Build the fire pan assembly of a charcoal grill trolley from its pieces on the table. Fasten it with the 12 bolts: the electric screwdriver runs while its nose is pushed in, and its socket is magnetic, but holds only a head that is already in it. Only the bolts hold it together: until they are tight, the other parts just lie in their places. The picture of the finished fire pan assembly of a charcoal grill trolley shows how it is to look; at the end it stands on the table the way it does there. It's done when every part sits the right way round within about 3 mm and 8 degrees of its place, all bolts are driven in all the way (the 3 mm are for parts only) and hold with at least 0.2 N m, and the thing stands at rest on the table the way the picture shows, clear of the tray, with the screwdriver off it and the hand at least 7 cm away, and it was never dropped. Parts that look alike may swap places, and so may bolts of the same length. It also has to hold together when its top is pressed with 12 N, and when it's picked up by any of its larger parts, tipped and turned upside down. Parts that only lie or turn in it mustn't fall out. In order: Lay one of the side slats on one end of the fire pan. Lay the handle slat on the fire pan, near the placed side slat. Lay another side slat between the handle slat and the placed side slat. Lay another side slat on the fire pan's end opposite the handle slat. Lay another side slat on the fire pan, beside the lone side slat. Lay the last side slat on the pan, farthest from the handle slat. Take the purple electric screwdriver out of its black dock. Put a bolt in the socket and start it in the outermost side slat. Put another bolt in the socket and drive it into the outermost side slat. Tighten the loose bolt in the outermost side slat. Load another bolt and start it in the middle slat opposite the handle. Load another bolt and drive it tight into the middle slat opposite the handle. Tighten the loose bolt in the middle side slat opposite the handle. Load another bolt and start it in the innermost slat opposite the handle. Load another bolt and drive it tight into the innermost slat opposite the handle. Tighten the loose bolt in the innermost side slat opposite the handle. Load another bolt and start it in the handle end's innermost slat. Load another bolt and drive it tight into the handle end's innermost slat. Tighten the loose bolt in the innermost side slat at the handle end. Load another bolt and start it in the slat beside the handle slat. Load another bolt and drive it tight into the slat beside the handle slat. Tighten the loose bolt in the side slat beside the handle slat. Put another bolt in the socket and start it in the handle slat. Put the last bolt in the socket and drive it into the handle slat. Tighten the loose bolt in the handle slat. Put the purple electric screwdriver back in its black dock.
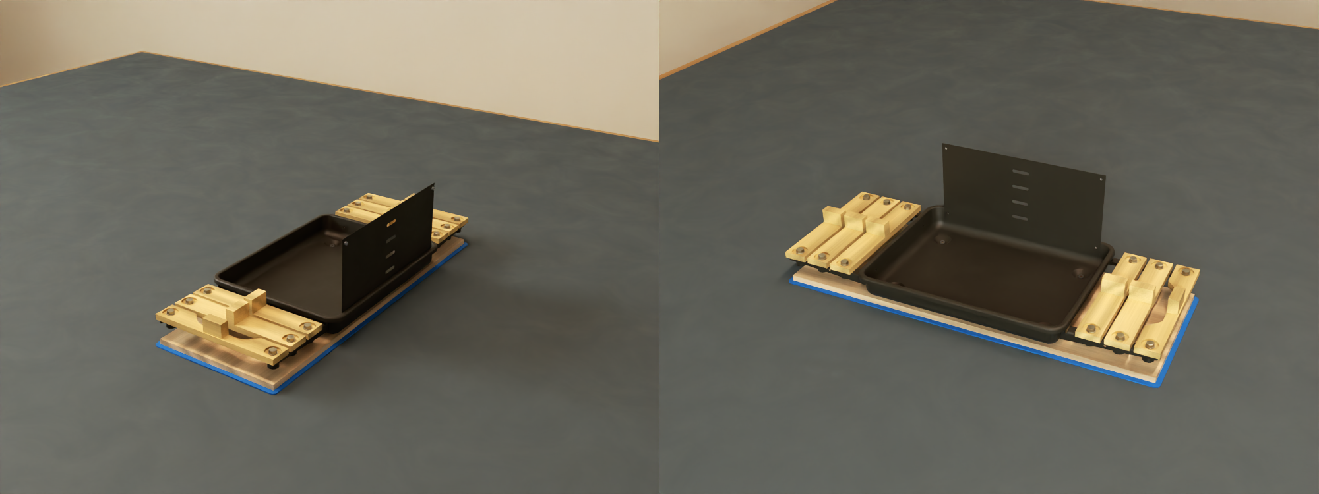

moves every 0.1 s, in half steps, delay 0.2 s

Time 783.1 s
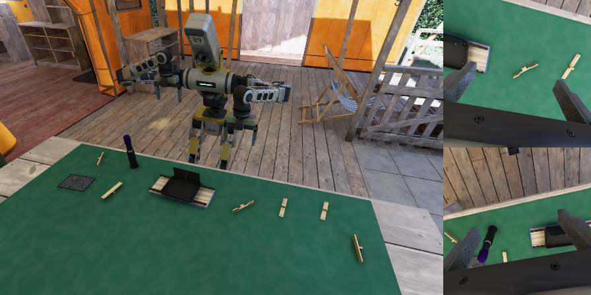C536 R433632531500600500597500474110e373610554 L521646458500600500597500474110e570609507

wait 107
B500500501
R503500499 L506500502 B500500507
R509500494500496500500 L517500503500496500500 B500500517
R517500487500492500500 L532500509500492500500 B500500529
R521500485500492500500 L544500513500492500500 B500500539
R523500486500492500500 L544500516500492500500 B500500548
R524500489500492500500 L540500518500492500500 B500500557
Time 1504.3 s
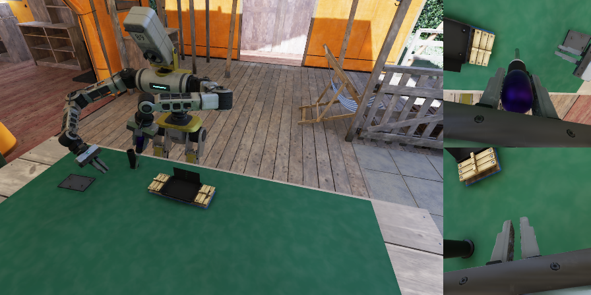C536 R364693458567572481460513409011e308637537 L415648449468594508407467519035e501601467

R394514514531540536500 L605496510496500481500
R393520515529540537500 L605506510496500481500
R393524515526542538500 L607514511496500481500
R398526516521542537500 L605520510497500482500
R404532517518540535500 L603526509498500485500e559518549
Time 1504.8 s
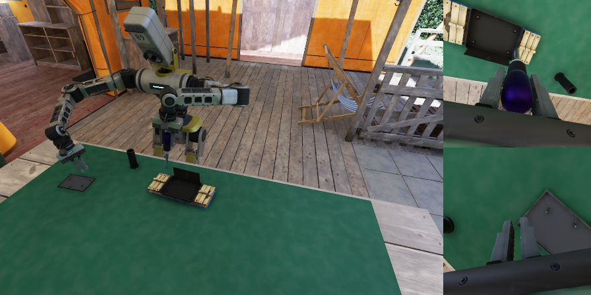C536 R335696463534593490426520436011e305628538 L444646451485599503403485519035e519600476

R410540514515536533500e505496489 L603536509497500486500
R426544512509530527500 L596546509498500489500
R449544506504516517500 L585558509
R472548506 L568566508500500496500
R489538502 L543562503
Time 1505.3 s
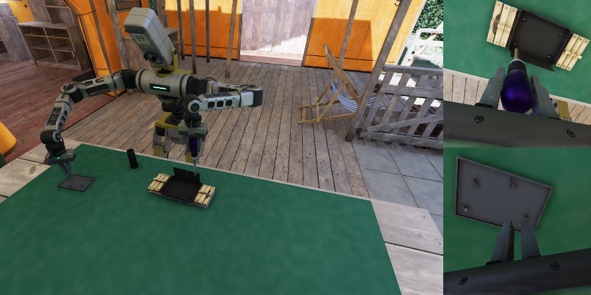C536 R309707468501600500404501471011e306626536 L474656454499600500402499520035e535606489

R497524501 L521552501
R501512498 L507538500
L502524501
hold
hold
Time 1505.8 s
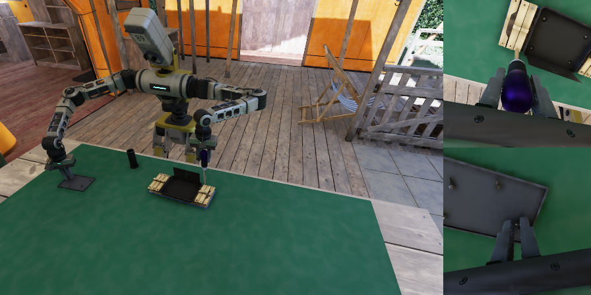C536 R306714468500600500404500471011e307630534 L483671454500600500402500520035e541613496

hold
hold
hold
hold
hold
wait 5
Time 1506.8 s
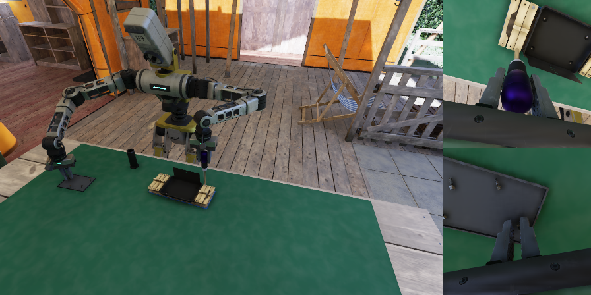C536 R306714468500600500404500471011e307630534 L483671454500600500402500520035e541613496

hold
hold
hold
hold
hold
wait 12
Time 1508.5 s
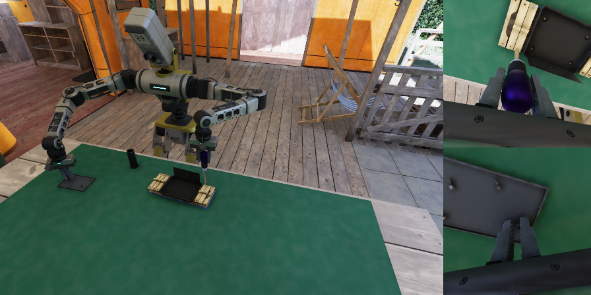C536 R306714468500600500404500471011e307630534 L483671454500600500402500520035e541613496

hold
hold
hold
hold
hold
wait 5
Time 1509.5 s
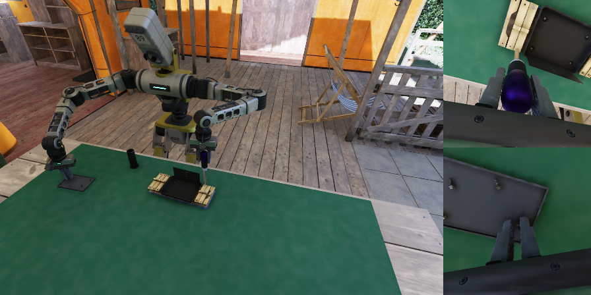C536 R306714468500600500404500471011e307630534 L483671454500600500402500520035e541613496

L500500500
L498502499
L496502500
hold
L499500502
L500502500
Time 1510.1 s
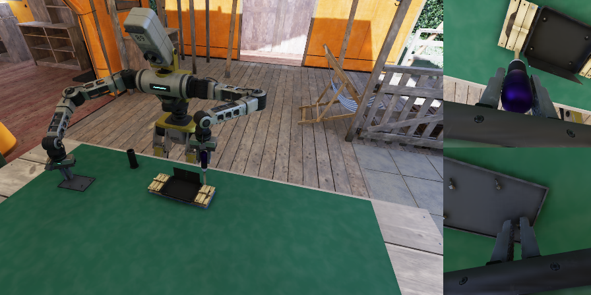C536 R306714468500600500404500471011e307630534 L482672454500600500402500520035e541613496

L500504500
hold
L500502500
hold
L500500500
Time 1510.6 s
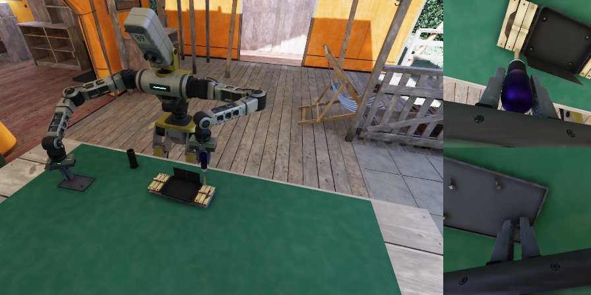C536 R306714468500600500404500471011e307630534 L482673454500600500402500520035e541613495

hold
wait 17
L500502500
L499504502
L501504503
L503500502
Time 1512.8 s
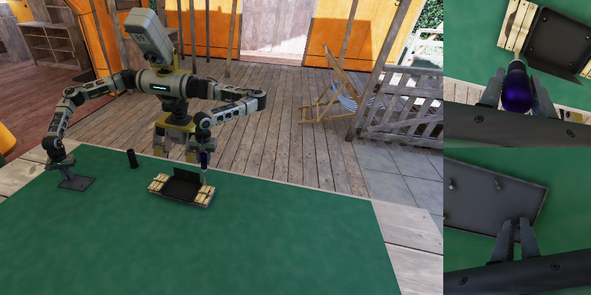C536 R306714468500600500404500471011e307630534 L482673454500600500402500520035e541614495

L503500502
L503500502
L502500501
L499500502
hold
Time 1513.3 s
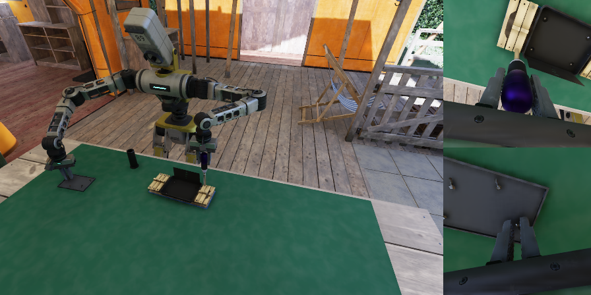C536 R306714468500600500404500471011e307630534 L483674455500600500402500520035e542614496

hold
L500500500
hold
hold
hold
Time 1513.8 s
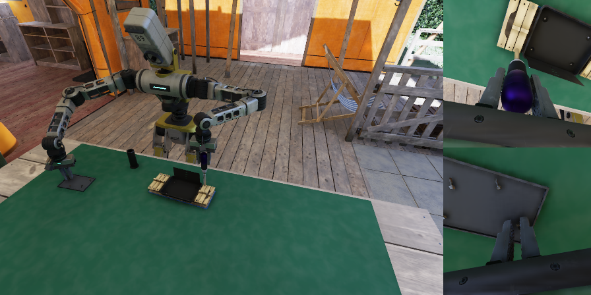C536 R306714468500600500404500471011e307630534 L482674455500600500402500520035e541614496

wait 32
R500504500 L499504502
R500510500 L497508501
R500512500 L497512501
R500508500 L497512501
L500512500
R500502500
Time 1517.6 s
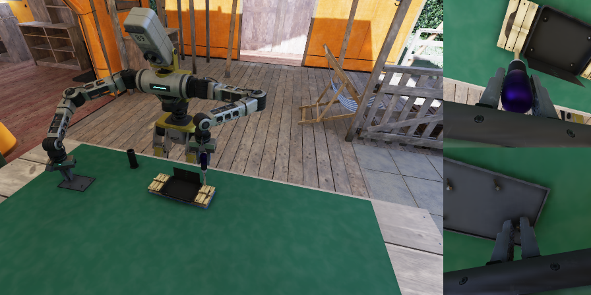C536 R306716468500600500404500471011e308631534 L482675455501600500402501520035e541614495

R500502500500500500497
hold
hold
hold
hold
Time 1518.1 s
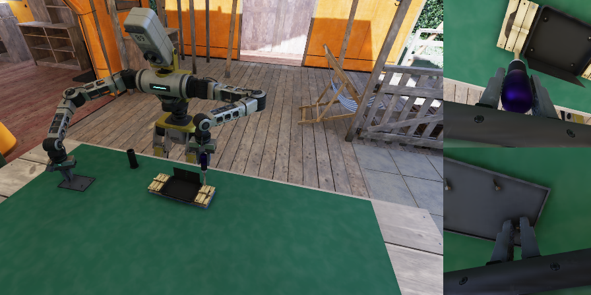C536 R306716468500600500404500471011e308632534 L482675455501600500402501520035e541614495

R500500500500500500497
hold
hold
hold
hold
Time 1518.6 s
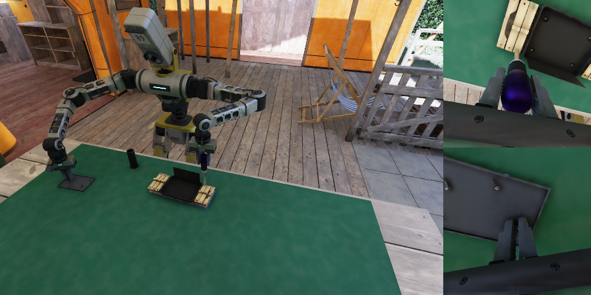C536 R306716468500600500404500471006e308632534 L482675455501600500402501520035e541614495

R504500498
R512498496
R515498495 L500510500
R509500496
R503502499500500500505
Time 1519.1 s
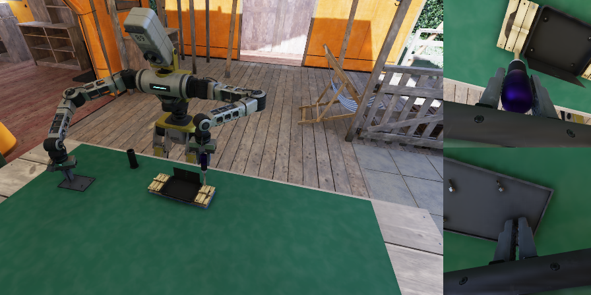C536 R308716468500600500404500471006e308631534 L482675455501600500402501520035e541614495

hold
hold
hold
hold
hold
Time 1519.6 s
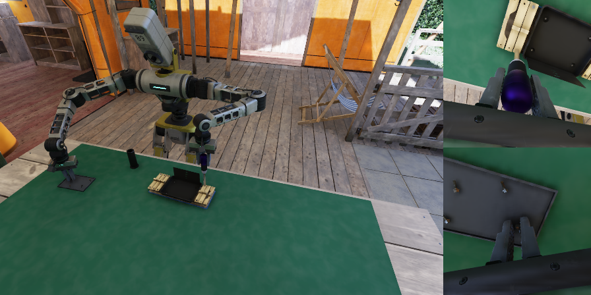C536 R309716468500600500404500471011e308632534 L482675454501600500402501520035e541614495

L499510502
hold
R499500502
R498500506
R496500510
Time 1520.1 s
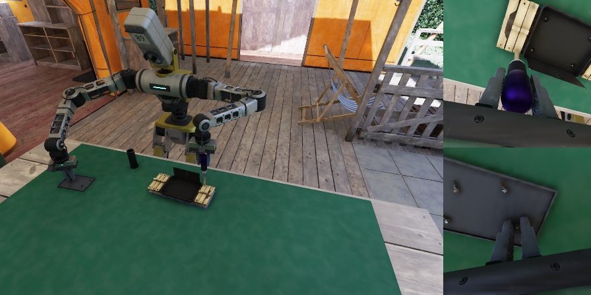C536 R309716468500600500404500471011e308632534 L482676455501600500402501520035e541614495

R495500511
R495500511
R497500512 L500510500
R496500510
hold
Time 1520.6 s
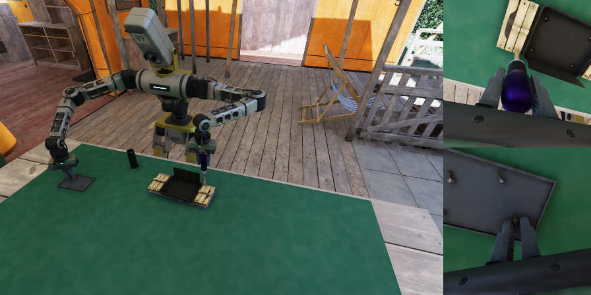C536 R308716471500600500404500471011e307631536 L482676455501600500402501520035e541614495

hold
hold
L499510502
hold
hold
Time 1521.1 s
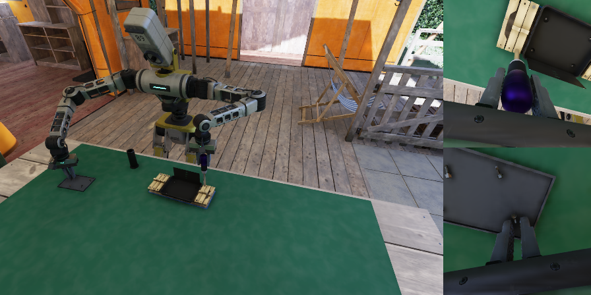C536 R307716472500600500404500471011e306631537 L482676455501600500402501519035e541614495

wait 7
L500506500
L500502500
L500498500501498503500
L500498500501492503500
L499496502500490500500
L499494502
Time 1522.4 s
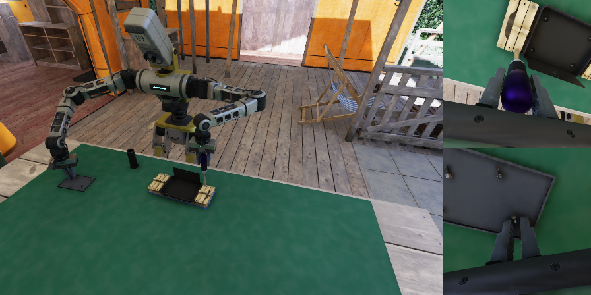C536 R307716471500600500404500471011e306631537 L482675455501600500402501519035e541614495

L500490500
L500486500
L500490500
hold
hold
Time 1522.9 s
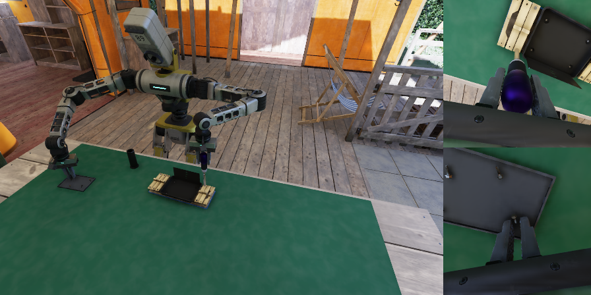C536 R307716471500600500404500471011e306631537 L482673455501600500401501515035e541614496

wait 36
L500496500
R502502501 L500486500
R502502501500502500500 L498476499
R502502501 L496468491
R500502500500500500496 L492462479e490482486
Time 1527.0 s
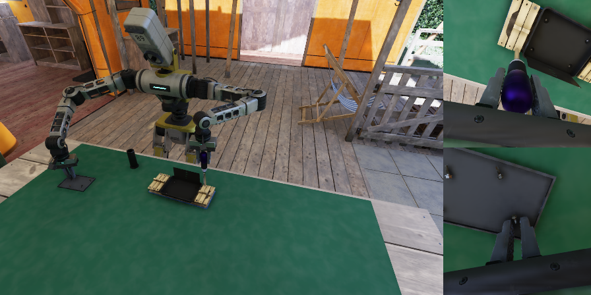C536 R307716471500600500404500471011e306631537 L482672455501600500401501515035e541614496

R500502500 L487468454
R500500500500500500493 L479478432
R500500500 L474496422
L472508421499500502500
L477522438
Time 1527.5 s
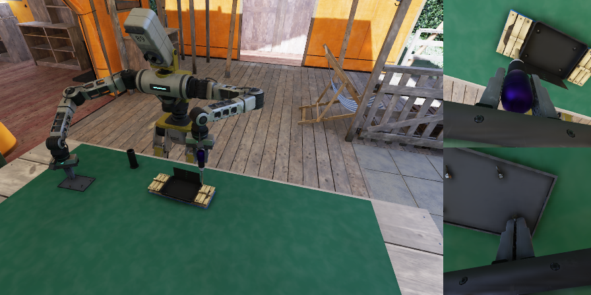C536 R307717472500600500404500472001e306631537 L479664445501600500401501515035e536609489

L487532461
L496532481
L499524494
L500514500
L499508502
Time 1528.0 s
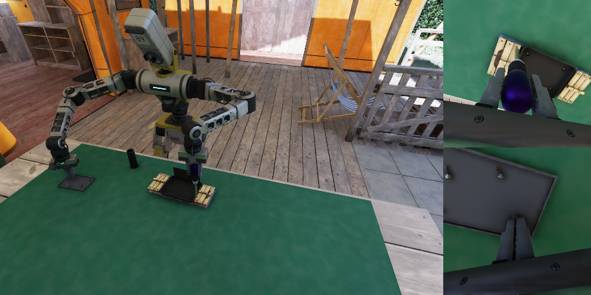C536 R308717472500600500404500472001e306631537 L474671431500600500401500515035e527610480

L500504500
L500504500
L500504500
L500502500
hold
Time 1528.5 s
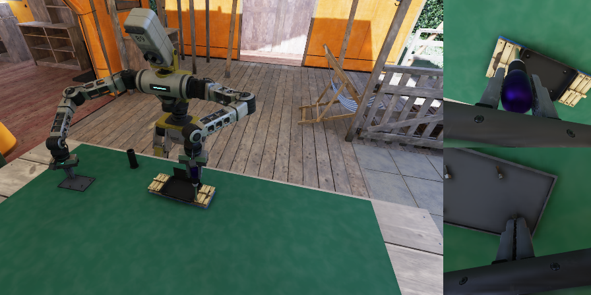C536 R308717472500600500404500472002e306631537 L474673431500600500401500515035e527611480

hold
hold
hold
hold
hold
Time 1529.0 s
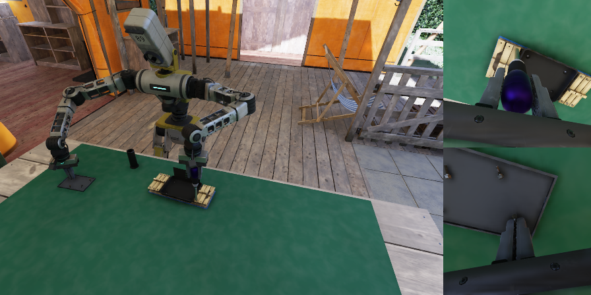C536 R307717472500600500404500472002e306631537 L474674431500600500401500515035e527611480

hold
hold
L500502500
hold
hold
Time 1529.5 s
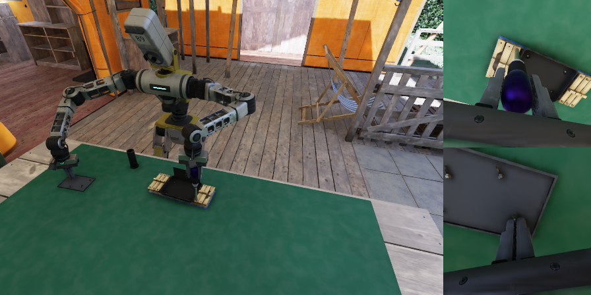C536 R308717472500600500404500472002e306631537 L474674431500600500401500515035e527611480

hold
hold
hold
hold
hold
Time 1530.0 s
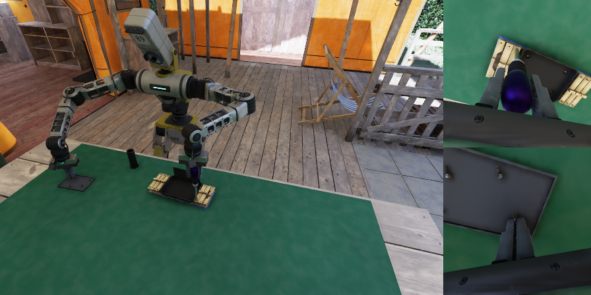C536 R308717472500600500404500472002e306631537 L474674431500600500401500515035e527611480

hold
hold
hold
hold
hold
